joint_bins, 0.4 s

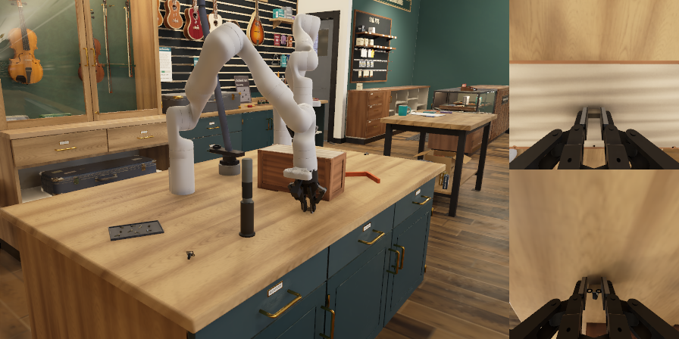R joints 161 -53 145 93 19 42 -99, 560 -215 27, -4 25 -97, -99 -16 0, 20. L joints 32 31 -22 90 13 63 26, 392 -8 188, 0 3 -100, 99 11 0, 17. Camera 1226 -1304 464, -62 75 -24, 77 64 1

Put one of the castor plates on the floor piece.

128 128 128 128 128 128 128 0 125 127 127 131 126 123 130 0
